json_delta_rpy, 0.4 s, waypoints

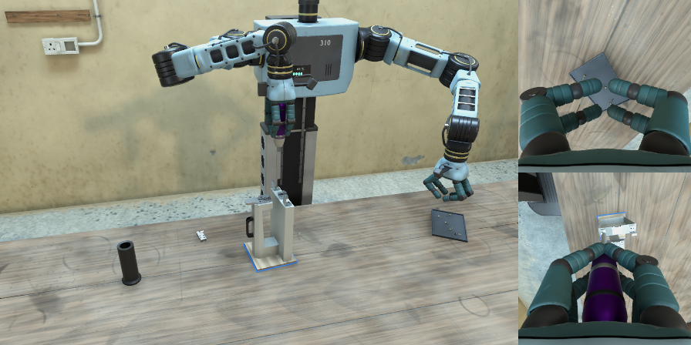R 437 -191 348, 2 1 -100, 100 0 2, 0, tips 20 -6 129, 19 5 131, -19 10 129, -19 -11 130. L 490 294 110, 1 -1 -100, -90 -43 0, 6, tips 19 11 109, 19 -11 109, -19 -11 109, -19 11 109. Base. Camera 1327 -441 709, -87 19 -46, 22 98 0

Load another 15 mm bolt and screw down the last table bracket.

{"right": {"position": {"x": -0.1, "y": 0.2, "z": 0.7}, "thumb": {"thumb_x": -1.0, "thumb_y": 7.6, "thumb_z": -3.5}, "index": {"index_x": 0.0, "index_y": -15.3, "index_z": -8.1}, "middle": {"middle_x": 0.0, "middle_y": -12.5, "middle_z": -4.8}, "ring": {"ring_x": 0.0, "ring_y": 14.1, "ring_z": -6.1}}, "left": {"position": {"x": -5.6, "y": 61.1, "z": -85.3}, "rotation": {"roll": -0.1, "pitch": -0.7, "yaw": 8.0}, "thumb": {"thumb_x": 0.0, "thumb_y": 0.2, "thumb_z": -0.1}, "index": {"index_x": 0.0, "index_y": -0.2, "index_z": 0.0}, "middle": {"middle_x": 0.0, "middle_y": 0.1, "middle_z": -0.4}, "ring": {"ring_x": 0.0, "ring_y": -0.6, "ring_z": 0.1}}}
